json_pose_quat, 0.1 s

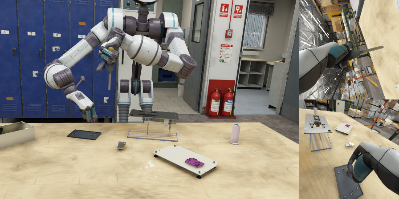R 648 -335 80, -17 23 -96, 84 54 -2, 0, tips 24 49 133, 28 65 135, 9 55 83. L 790 -209 398, 77 49 -41, -55 83 -5, 0, tips 85 -118 98, 31 -41 87, 8 -44 69. Base. Camera 1966 -312 532, -95 20 -24, 19 98 6
{"right": {"position": [0.648, -0.335, 0.080], "rotation": [0.131, -0.476, -0.868, -0.060], "gripper": 0.000, "thumb": [0.024, 0.049, 0.133], "index": [0.028, 0.065, 0.135], "middle": [0.009, 0.055, 0.083]}, "left": {"position": [0.790, -0.209, 0.398], "rotation": [0.526, -0.255, 0.800, 0.137], "gripper": 0.000, "thumb": [0.085, -0.118, 0.098], "index": [0.031, -0.041, 0.087], "middle": [0.008, -0.044, 0.069]}, "base": [0.000, 0.000, 0.000]}

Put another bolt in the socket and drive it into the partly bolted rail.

{"right": {"position": [0.667, -0.317, 0.109], "rotation": [0.238, -0.510, -0.819, -0.115], "thumb": [0.025, 0.053, 0.131], "index": [0.028, 0.062, 0.134]}, "left": {"position": [0.791, -0.209, 0.398], "rotation": [0.523, -0.256, 0.801, 0.136], "thumb": [0.083, -0.118, 0.098], "index": [0.032, -0.042, 0.081], "middle": [0.007, -0.049, 0.068]}}
